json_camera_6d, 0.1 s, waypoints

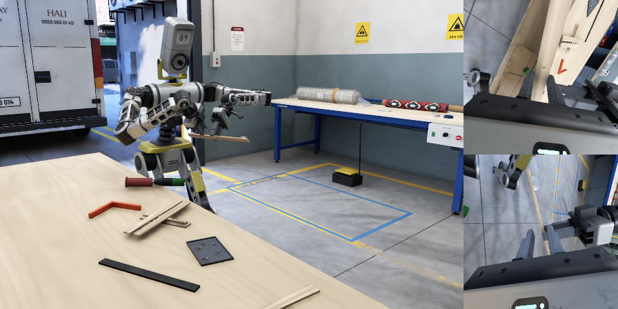R -128 -111 1720, 34 53 77, 32 -84 44, 26. L -80 -85 1755, -32 84 -44, -35 -53 -77, 26. Base. Camera 1306, -1 -97 -24
{"right": {"position": [-0.128, -0.111, 1.720], "rotation": [-0.882, -0.100, 0.460, 0.323, -0.839, 0.438], "gripper": 0.026}, "left": {"position": [-0.080, -0.085, 1.755], "rotation": [0.882, 0.094, -0.462, -0.348, -0.530, -0.773], "gripper": 0.026}, "base": [0.000, 0.000, 0.000]}

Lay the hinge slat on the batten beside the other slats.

{"right": {"position": [-0.130, -0.114, 1.715], "rotation": [-0.881, -0.099, 0.462, 0.323, -0.839, 0.438], "gripper": 0.026}, "left": {"position": [-0.079, -0.085, 1.755], "rotation": [0.887, 0.104, -0.449, -0.334, -0.528, -0.781], "gripper": 0.016}, "base": [0.000, 0.000, 0.000]}
